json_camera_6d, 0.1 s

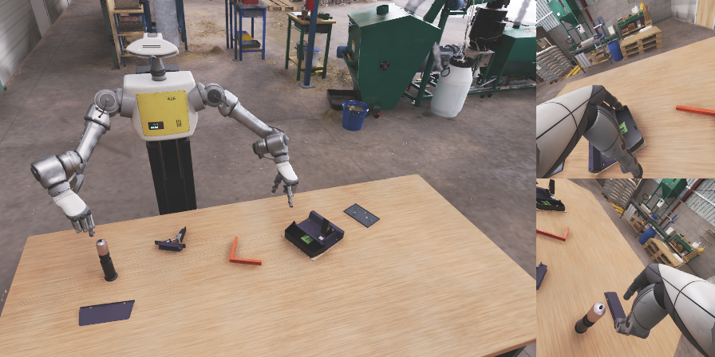R -620 173 1199, -3 82 58, 78 38 -49, 24, tips 14 22 134, 16 79 136, 7 47 80, -11 44 71. L 58 80 1483, -18 87 46, -64 -46 62, 73, tips 9 10 133, 16 -110 135, 7 -47 80, -11 -43 71. Base. Camera 1892, 4 -81 -58
{"right": {"position": [-0.620, 0.173, 1.199], "rotation": [0.623, -0.434, 0.651, 0.782, 0.382, -0.493], "gripper": 0.024, "thumb": [0.014, 0.022, 0.134], "index": [0.016, 0.079, 0.136], "middle": [0.007, 0.047, 0.080], "ring": [-0.011, 0.044, 0.071]}, "left": {"position": [0.058, 0.080, 1.483], "rotation": [-0.749, 0.177, -0.639, -0.637, -0.458, 0.620], "gripper": 0.073, "thumb": [0.009, 0.010, 0.133], "index": [0.016, -0.110, 0.135], "middle": [0.007, -0.047, 0.080], "ring": [-0.011, -0.043, 0.071]}, "base": [0.000, 0.000, 0.000]}

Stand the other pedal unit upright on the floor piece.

{"right": {"position": [-0.620, 0.173, 1.199], "rotation": [0.623, -0.434, 0.651, 0.781, 0.383, -0.493], "gripper": 0.024, "thumb": [0.014, 0.022, 0.134], "index": [0.016, 0.079, 0.136], "middle": [0.007, 0.047, 0.080], "ring": [-0.011, 0.044, 0.071]}, "left": {"position": [0.055, 0.080, 1.483], "rotation": [-0.754, 0.173, -0.634, -0.631, -0.461, 0.624], "gripper": 0.072, "thumb": [0.009, 0.010, 0.133], "index": [0.016, -0.113, 0.135], "middle": [0.006, -0.047, 0.080], "ring": [-0.011, -0.043, 0.071]}, "base": [0.000, 0.000, 0.000]}
